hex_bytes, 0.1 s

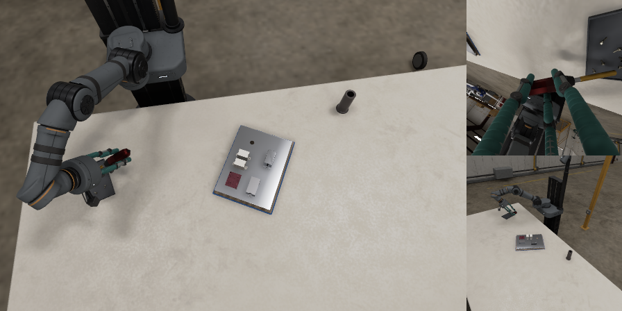R -399 912 384, 30 75 59, -50 65 -57, 45. Base. Camera 1002, -2 92 40, 100 2 0

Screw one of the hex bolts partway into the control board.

80081881A7F77F8801C41800800800
